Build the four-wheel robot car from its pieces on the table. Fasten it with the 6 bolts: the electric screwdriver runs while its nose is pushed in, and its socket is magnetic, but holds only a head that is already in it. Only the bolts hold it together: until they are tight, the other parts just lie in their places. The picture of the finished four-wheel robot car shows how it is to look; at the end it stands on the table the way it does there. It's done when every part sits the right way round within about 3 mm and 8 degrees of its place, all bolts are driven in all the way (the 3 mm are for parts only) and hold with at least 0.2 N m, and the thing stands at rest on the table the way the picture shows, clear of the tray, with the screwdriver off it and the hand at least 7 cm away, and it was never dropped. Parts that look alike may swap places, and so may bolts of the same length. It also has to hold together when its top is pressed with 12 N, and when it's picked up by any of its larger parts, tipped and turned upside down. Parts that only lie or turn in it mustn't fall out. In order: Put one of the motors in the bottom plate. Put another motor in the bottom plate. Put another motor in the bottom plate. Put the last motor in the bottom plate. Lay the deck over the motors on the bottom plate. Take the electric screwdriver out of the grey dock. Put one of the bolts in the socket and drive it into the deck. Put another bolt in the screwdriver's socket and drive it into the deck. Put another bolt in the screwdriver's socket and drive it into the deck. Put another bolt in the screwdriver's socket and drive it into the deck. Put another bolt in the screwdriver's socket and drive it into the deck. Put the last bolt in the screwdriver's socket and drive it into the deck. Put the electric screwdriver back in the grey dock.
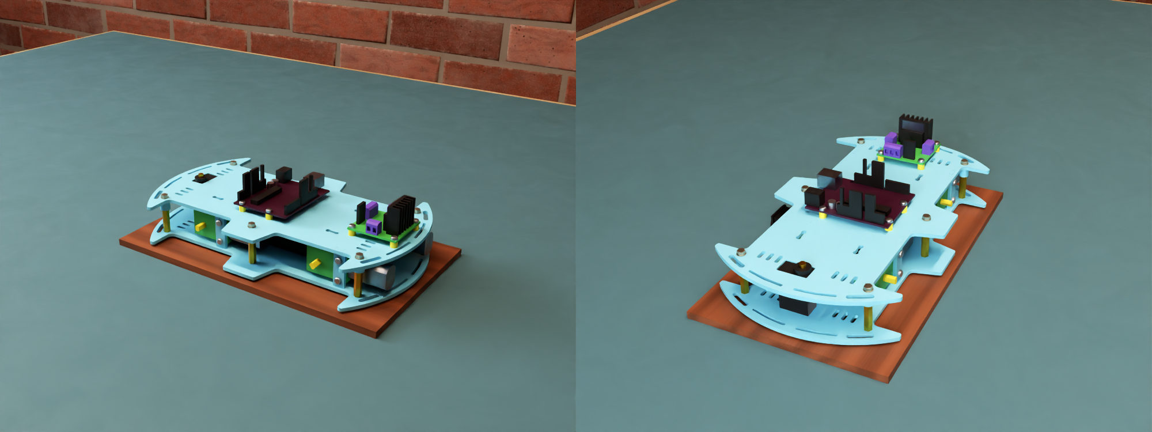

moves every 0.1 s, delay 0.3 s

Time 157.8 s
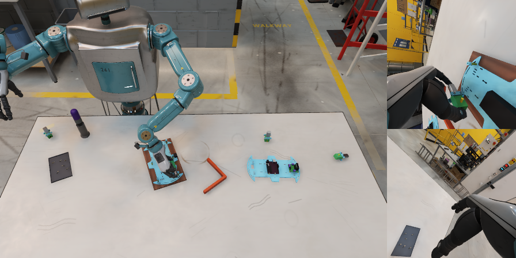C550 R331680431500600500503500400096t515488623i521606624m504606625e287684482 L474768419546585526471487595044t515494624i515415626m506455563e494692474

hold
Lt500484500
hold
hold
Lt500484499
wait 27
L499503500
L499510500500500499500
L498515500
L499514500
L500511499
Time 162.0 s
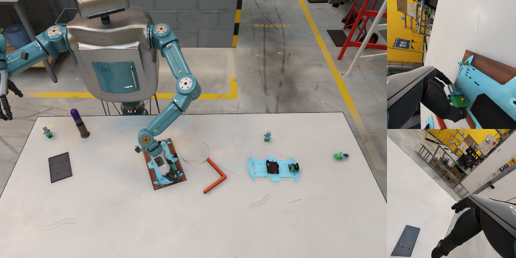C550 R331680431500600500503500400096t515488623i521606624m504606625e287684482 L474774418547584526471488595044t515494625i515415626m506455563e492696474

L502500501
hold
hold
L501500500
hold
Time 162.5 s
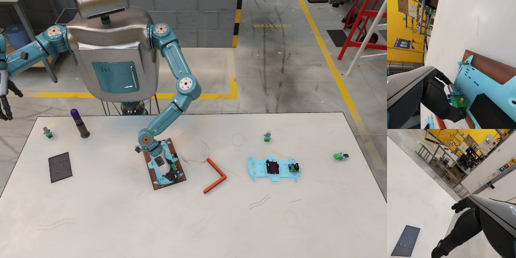C550 R330680431500600500503500400096t515488623i521606624m504606625e287684482 L474775418547585525471489595044t514494624i515415626m506455563e492696474

L501500499
L500500498
hold
L499500499499500500500
L499500501496500498500
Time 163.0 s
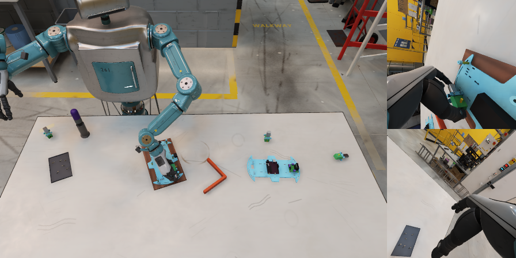C550 R330680431500600500503500400096t515488623i521606624m504606625e287684482 L474775419547585525470488595044t514494624i515415626m506455563e492696474

L499500502493500497500e500499500
L499501502492500497500
L499501502493500498500
hold
L500501501
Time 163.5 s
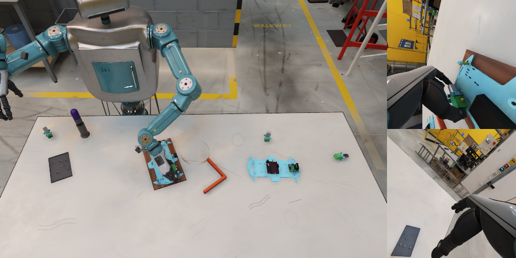C550 R331680431500600500503500400096t515488623i521606624m504606625e287684482 L474775418549585522470492595044t514494624i515415626m506455563e492696474

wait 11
Lt502484500
hold
hold
Lt501484499
hold
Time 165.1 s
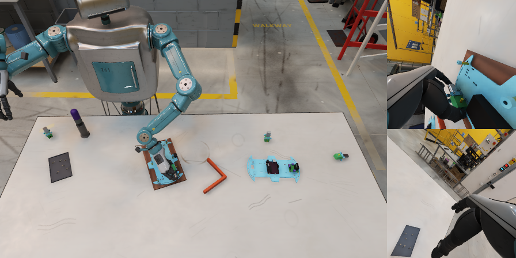C550 R330680431500600500503500400096t515488623i521606624m504606625e287684482 L474775419551585516470500595044t514494624i515415626m506455563e492697474

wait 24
L500500498
L499500497500499500500t500487500i501512499
Lt500495500i500505500
Lt501500500i500499500
Lt501500500i500498500
Lt501501500i500497500
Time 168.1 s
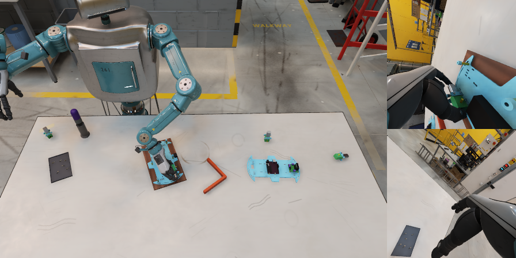C550 R331680431500600500503500400096t515488623i521606624m504606625e287684482 L474775419550585516469500595044t514494624i515415626m506455563e492697474

Lt501501500i500497500
Lt501502500
hold
L500499499
L498491499
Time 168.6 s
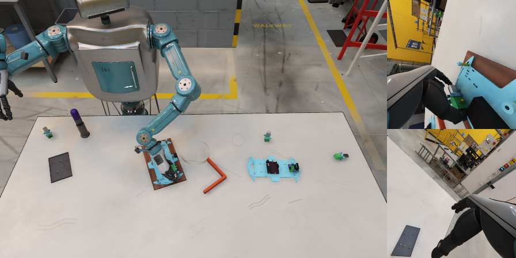C550 R330680431500600500503500400096t515488623i521606624m504606625e287684482 L473775418550585516469500595049t514497624i515412626m506455563e492697474

L495481498
L493469498
L493460497t500499500i500498500m500501502e504477496
L493459498m500501506
L494462499m500502507
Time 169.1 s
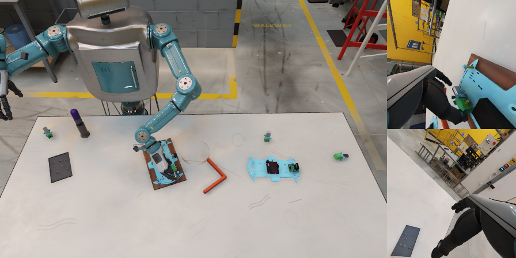C550 R331680431500600500503500400096t515488623i521606624m504606625e287684482 L472770417550585516469501595051t515498624i515411626m506455563e492695474

L496476500m500501507
Lm500500506
L500500500m500499504
hold
hold
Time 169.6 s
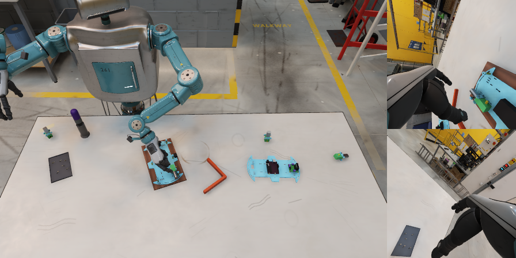C550 R330680431500600500503500400096t515488623i521606624m504606625e287684482 L469753417550585516469500595050t515498624i515409626m506457571e494685473

hold
L500500500
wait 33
Ri499500500m500490500
Ri497500500m500466493
Ri495500500m501445471
Ri495500500m502451457
Rm502473461
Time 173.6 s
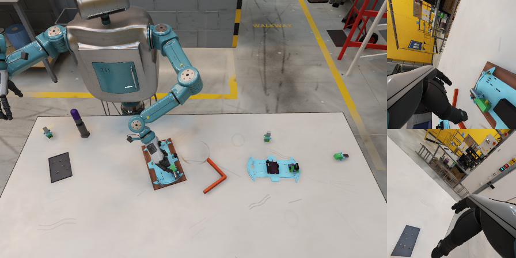C550 R330680431500600500503500400096t515488623i521606624m504600625e287684482 L469753417550585516469500595050t515498624i515409626m506456574e494685472

hold
Rm500498492
Rm500499495
hold
hold
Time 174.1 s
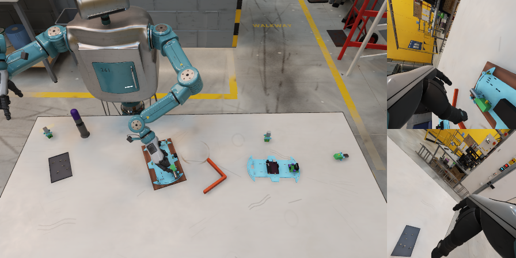C550 R330680431500600500503500400072t515488623i515605624m506544579e287684482 L469753417550585516469500595050t515498624i515409626m506456574e494685472

hold
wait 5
Re492490507
Re485480514
Re484476517
Re487477517
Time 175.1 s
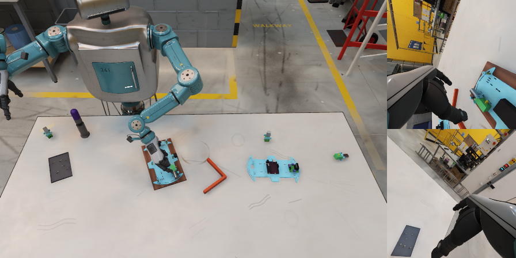C550 R331680431500600500504500400071t515488623i515605624m506543575e287684482 L469753417550585516469500595050t515498624i515409626m506456574e494685472

Re489478516
Re490479515
Re492480514
Re494480513
Re495480513
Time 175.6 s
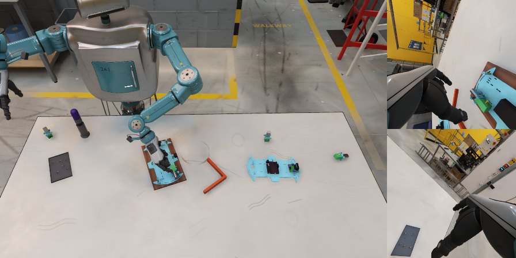C550 R331680431499600500503500400071t515488623i515605624m506543575e280673490 L469753417550585516469500595050t515498624i515409626m506456574e494685473

Re496482512 Le501502499
Re497482511
Re498484510 L500502500500500500500
Re499481511
Re500483511
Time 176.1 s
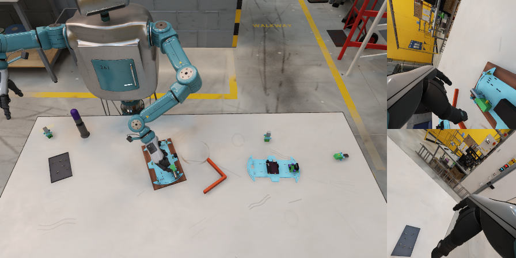C550 R330681432500600500503500400071t515488623i515605624m506543575e277662496 L469753417550585516469500595050t515498624i515409626m506456574e493684473

Re501483511
Re502481511
Re503481511
Re503480510 Le499497500
Re504480510
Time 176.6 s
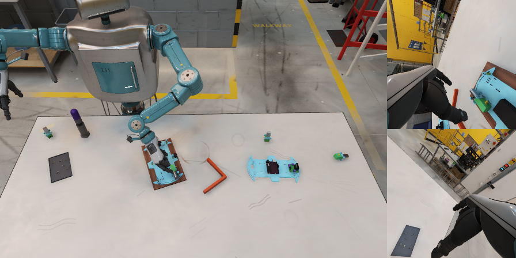C550 R330681431500600500503500400071t515488623i515605624m506543575e276653502 L469753417550585516469501595050t515498624i515409626m506456574e494686473

R498506500499501498500t500505502i500491502e500489511
R493517502498504495500
R487529503497507491500t500504501
R483539504495508488500t500506500
R481545505494509486500t500507502i500494501m500500499
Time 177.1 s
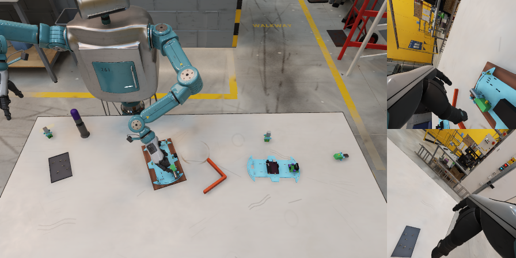C550 R330682431502600499502499400067t515490624i515601625m506543575e277644507 L469753417550585516469501595050t515498624i515409626m506456574e494685472

R480548508494510485500t500515502i500485501m500500497
R480549512495511485500t500522502i501477501
R481549517495511486500t500518501i501483500m500500497
R483546521494510486500t500490498i500514499m500500502e496556546
R484544524494510486500e504558551
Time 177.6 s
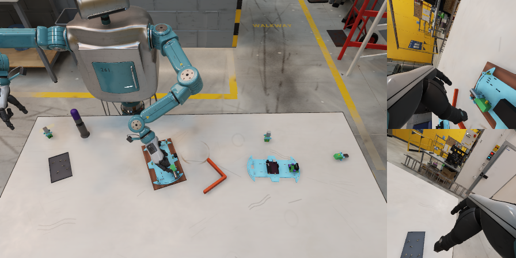C550 R322701433522597490487493401052t515499626i515590627m506543574e267665518 L469753417550585516469501595050t515498624i515409626m506456574e494685472

R483542526495510486500
R484540528495509486500e521550558
R483543532495510487500i500501499
R484542532495510487500
R484540534496509488500e533519554
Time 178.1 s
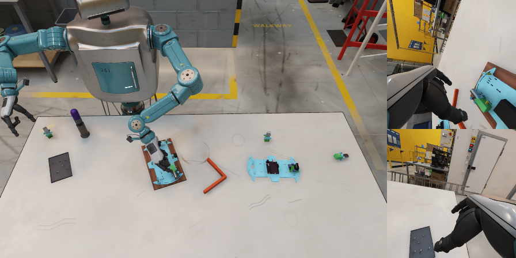C550 R313727445545585473464490407056t515498625i515596626m506543574e266694543 L469753417550585516469501595050t515498624i515409626m506456574e494685472

R484537535496508488500
R485535537496508488500
R485534539496508488500
R487528535496507490500
R490519525497505494500
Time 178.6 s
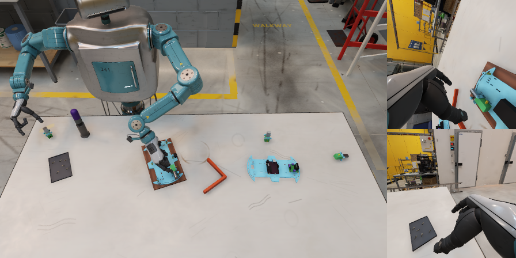C550 R305747462558570459447493415057t515497625i515596625m506543574e281708572 L469753417550585516469501595050t515498624i515409626m506456574e494685473

R494512517498503496500
R496509514499502496500e471459470
R496511514499503496500e464454450
R494515515499504496500
R495517518498504495500
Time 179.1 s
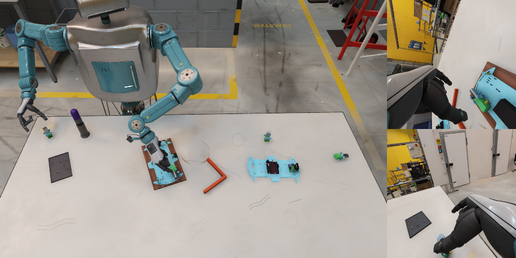C550 R299758475562560450439496421057t515497625i515596625m506543574e279691578 L469753417550585516469501595050t515498624i515409626m506456574e494685472

R497514517498504495500
R498508510
R499502502499501499500
hold
R501500500
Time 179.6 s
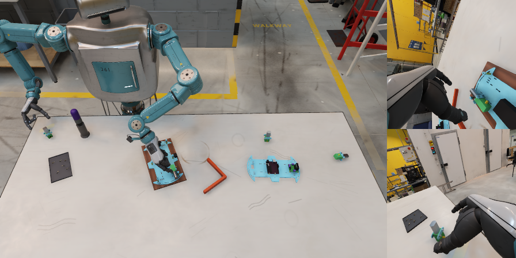C550 R297765484563554444434500425057t515497625i515596625m506543574e266676551 L469753417550585516469501595050t515498624i515409626m506456574e494685472

hold
hold
hold
hold
hold
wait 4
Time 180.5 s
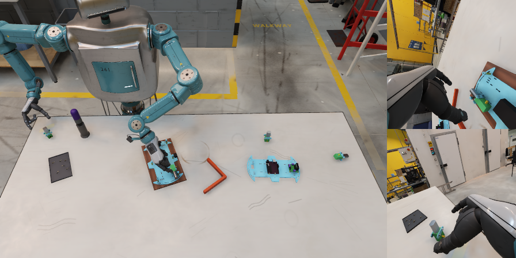C550 R297765484563553443433500425057t515497625i515596625m506543574e265677549 L469753417550585516469501595050t515498624i515409626m506456574e494685472

Ri500497500
R504504494t500506500i500492500
R510509488t500511500i500487500
R515511484i500487500
R518511484t500510499i500488500
R516509487t500510499i500495500
R512507490t500499500i500499500
R507503494t500503500i500494499m500500499
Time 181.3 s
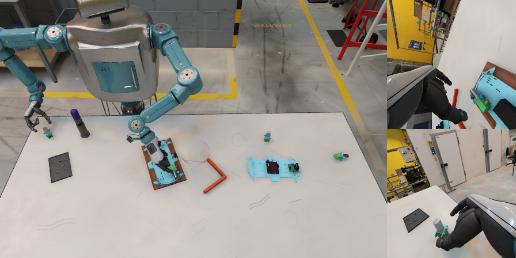C550 R301769479563553443433500425040t515507625i516582625m506543574e264680540 L469753417550585516469501595050t515498624i515409626m506456574e494685472

R504501498t500508500i501487499m500500497
R501500500t500516498i501483497
Rt501515498m500500497
Rt500499500i499504501m500500503
Rt500499501i499503502
